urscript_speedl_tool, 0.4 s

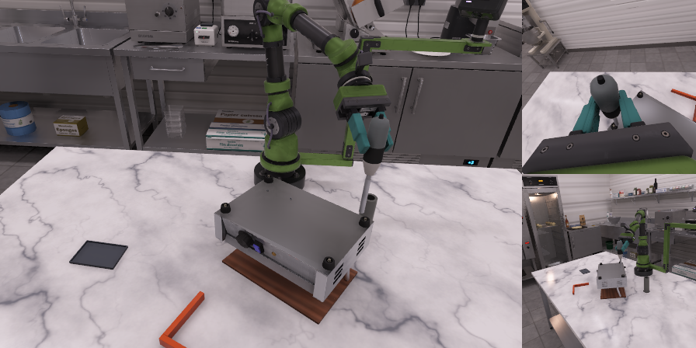R 221 312 611, 17 53 -83, -98 0 -19, 36. Camera 666, 1 53 85, 100 -2 0

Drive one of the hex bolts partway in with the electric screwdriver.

speedl(in_tool([-0.016, -0.014, 0.012, 0.00, 0.00, 0.00]), a=5)
rq_move(255)
